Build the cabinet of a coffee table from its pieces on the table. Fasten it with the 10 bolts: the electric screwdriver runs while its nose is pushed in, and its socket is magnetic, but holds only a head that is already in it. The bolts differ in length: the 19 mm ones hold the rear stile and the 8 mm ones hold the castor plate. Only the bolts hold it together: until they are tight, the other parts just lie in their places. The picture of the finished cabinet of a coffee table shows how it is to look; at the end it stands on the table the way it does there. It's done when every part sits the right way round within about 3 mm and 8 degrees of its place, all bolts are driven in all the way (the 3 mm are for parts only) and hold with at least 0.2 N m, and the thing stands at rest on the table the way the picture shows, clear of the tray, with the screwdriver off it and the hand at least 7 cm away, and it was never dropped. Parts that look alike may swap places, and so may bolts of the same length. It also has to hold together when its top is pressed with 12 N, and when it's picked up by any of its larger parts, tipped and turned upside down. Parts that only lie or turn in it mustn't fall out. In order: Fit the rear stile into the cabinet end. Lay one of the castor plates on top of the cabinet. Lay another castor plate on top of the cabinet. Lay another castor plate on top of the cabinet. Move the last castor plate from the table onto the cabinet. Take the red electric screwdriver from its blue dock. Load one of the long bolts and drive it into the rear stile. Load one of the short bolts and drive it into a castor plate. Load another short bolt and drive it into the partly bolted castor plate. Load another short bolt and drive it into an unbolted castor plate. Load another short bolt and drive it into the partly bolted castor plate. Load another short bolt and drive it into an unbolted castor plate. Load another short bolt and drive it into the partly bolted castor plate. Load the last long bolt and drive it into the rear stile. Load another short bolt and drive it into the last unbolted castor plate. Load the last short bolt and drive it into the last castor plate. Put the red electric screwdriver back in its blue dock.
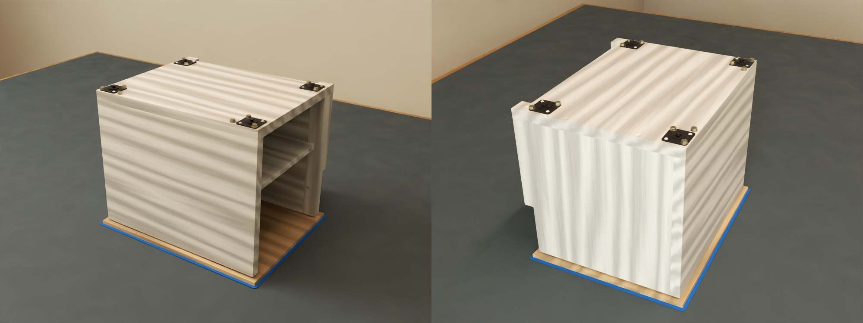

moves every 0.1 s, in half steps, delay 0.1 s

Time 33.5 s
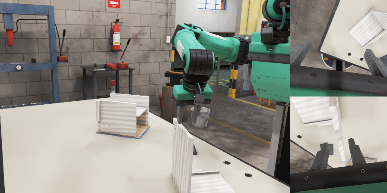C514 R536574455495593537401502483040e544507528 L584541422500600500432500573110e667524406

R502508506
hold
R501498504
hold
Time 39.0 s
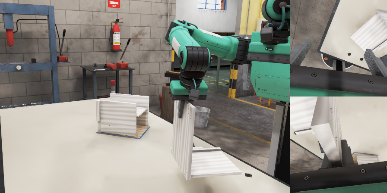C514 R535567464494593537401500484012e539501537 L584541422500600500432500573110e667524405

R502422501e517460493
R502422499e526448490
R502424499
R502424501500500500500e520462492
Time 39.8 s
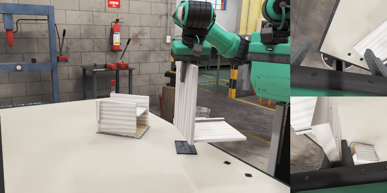C514 R535539464495593537401501484012e546483537 L584541422500600500432500573110e667524406

R501476502
hold
R503494503
hold
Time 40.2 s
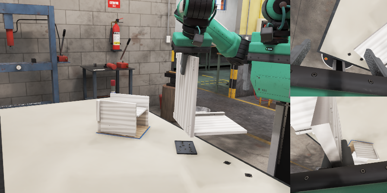C514 R535535463494593537401500484012e548481537 L584541422500600500432500573110e667524406

hold
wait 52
B499496501
B497489501
R500494506 B494482502
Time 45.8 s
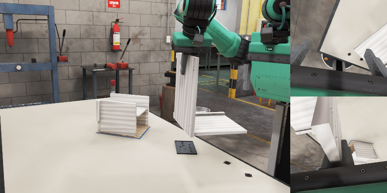C514 R535535463494593537401500484012e547481537 L584541422500600500432500573110e667524406

B492475503
B490468504
B488461505
B486456506
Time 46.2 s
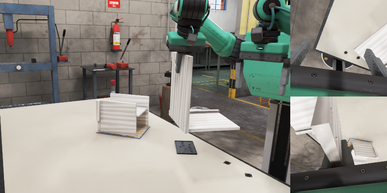C514 R530534474494593537401500483012e541481550 L579541433500600500431500573110e662524420

B484450507
B482445507
B482442507
B481438508
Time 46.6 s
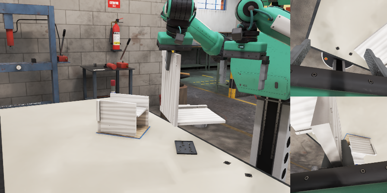C514 R523534489493593537402500481012e534481563 L573541449500600500430500571110e657524435

B479434509
R501496504501500498500 B478432509
B479431508
B479430508
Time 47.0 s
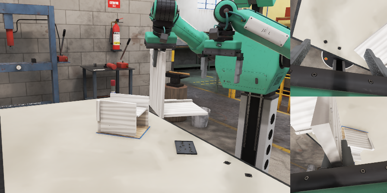C514 R511534514493593537402501478012e517481591 L562541475500600500428500569110e644524467

B478430509
B478432509
B479434508
R504494501 B480436508
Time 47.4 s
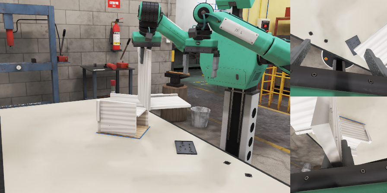C514 R498535538492593537403501476012e503481615 L550541501500600500426500567110e633524495

B482440508
B483443507
B483447507
B485454506
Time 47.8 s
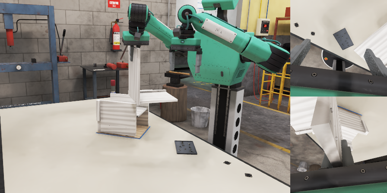C514 R486535558491593537403501474012e490481634 L539541522500600500425500566110e623524517

B487459505
B489465504
B491472504
B494479503
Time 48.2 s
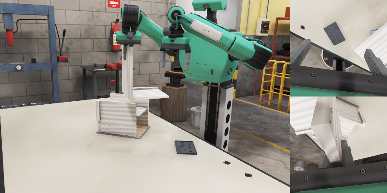C514 R478534572490593536404501472012e482481646 L532541536500600500424501565110e616524531

B496486502
B498493501
hold
hold
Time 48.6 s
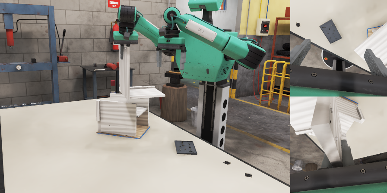C514 R476535575490593536404501472012e480481649 L530541540500600500423501564110e615524534

hold
hold
hold
hold
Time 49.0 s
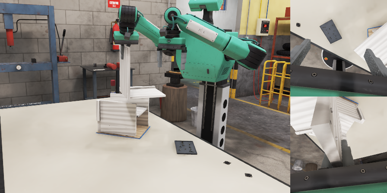C514 R477534575490593537404501472012e480481649 L530541540500600500423500564110e615524534

hold
hold
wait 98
L503498503500500500460
R501496510500508500500 L508504500500500500460
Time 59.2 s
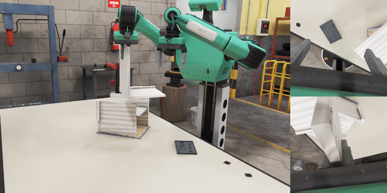C514 R476534575490593536404501472012e480481649 L530541540500600500423500564110e615524534

R498496521499516498500 L515514493500502500460e517496495
R497496539498530499500 L524526489500504500460e539484490
R499498552498544501500 L535536485500504500462e555478487
R502496568498558501500 L549550477500504500500e571478487
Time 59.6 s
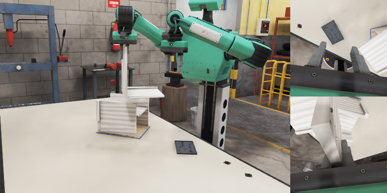C514 R476535582498593536400500493012e475481656 L535547537501600500425500566031e623522532

R509490579496568501500 L559562467500506500500e578480489
R516490587494576502500e456480595 L566570463500506500500
R523490587496578501500 L566570463500508500500
R531490582498580501500 L565568461500508500500
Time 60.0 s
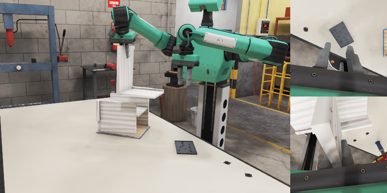C514 R478535597512595530408500540012e468478671 L546559530501600500427500569032e636520530

R538498576500578500500e482484591 L565568461500506500500
R543494566504580501500 L565566459500506500500
R550490554510580499500 L564566464500508500500
R557488541516580499500e510474541 L565568461498508501500
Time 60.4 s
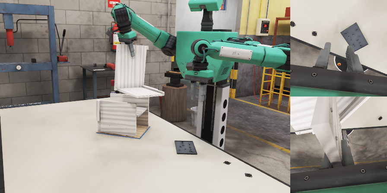C514 R486534612526595519447498585012e463473692 L560574522501600500431500573032e651527530

R557488529523578499500 L564568462498506501500
R557488514527580500500e506488506 L565570461500506500500
R556486504529578499500 L564570462500508500500
R549488496531578499500e503498489 L564570462500508500500
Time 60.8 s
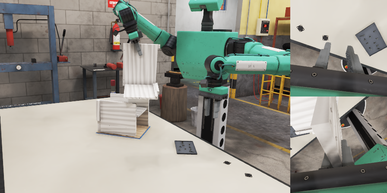C514 R498533617536592517504481598012e465468699 L574589513500600500435500576032e664533533

R542488487531576499500 L564566464500506500500
R532494482527572494500 L564566464498506501500
R519500480521566487500 L562566464498508501500
R505508482515562481500 L562570464500508500500
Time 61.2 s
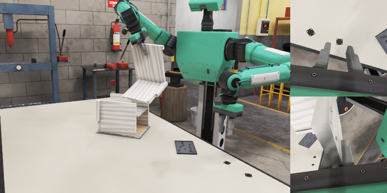C514 R506532614548587513552459575012e467466697 L588605505500600500440500580032e674537536

R495512485508556477500 L562572464500506500500
R487514491504552472500 L560572465498506501500
R482518495503550468500 L558568465498506501500
R476520497502548464500 L548562473500506500500
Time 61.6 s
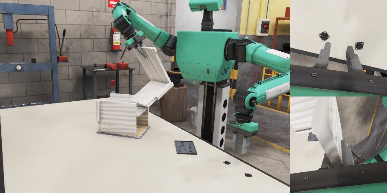C514 R505536609568573491569442543012e461473705 L602622496500600500444500583032e681542539

R472522496501546462500 L539556478
R468524497502542458500 L525544486498502501500
R466526500505540455500 L514532491498502501500
R464526505508538451500 L506518498e489502497
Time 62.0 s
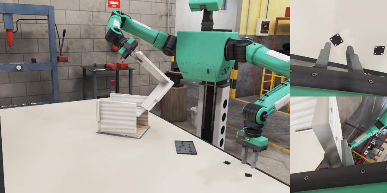C514 R499541608580551468558421520012e454487715 L608633492500600500446500584032e682545540

R459528504506536452500 L502508501
R457534505504532451500 L501500502
R456540507506530450500
R457544509506526450500
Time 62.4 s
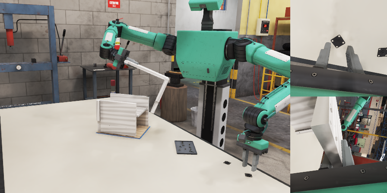C514 R490548608583527450534406506012e450498722 L609634492500600500446500584032e681545540

R461548510505522455500
R463550509502516464500
R464548511500512473500
R462548514501506483500e495552497
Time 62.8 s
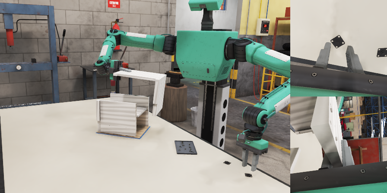C514 R481559609579505439506400500012e448513725 L609634492500600500446500584032e681545540

R465546515501502489500
R465548515
R466548512
R466546512
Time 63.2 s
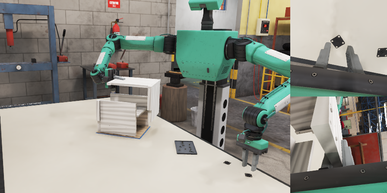C514 R473571612578501437500400498012e447521725 L609634492500600500446500584032e681544540

R467546514
R469544514
R471542513
R474532510
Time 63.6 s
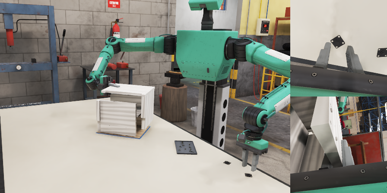C514 R465581614578502437501400498012e447526722 L608634492500600500446500584032e681544540

R479524506
R487516504
R493510504
hold
